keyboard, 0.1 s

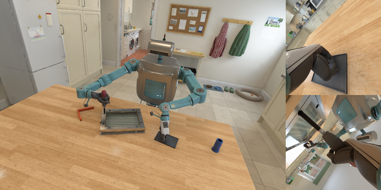R -186 555 864, 65 -1 -76, 76 -7 65, 0, tips 35 63 103, 20 36 70, 6 35 69. L 207 742 732, 0 100 0, -16 0 99, 0, tips 18 -39 106, 19 -52 107, 7 -44 71. Base. Camera 1501, 5 48 87, 99 -10 0

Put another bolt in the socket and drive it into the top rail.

L> middle 0 0 -1
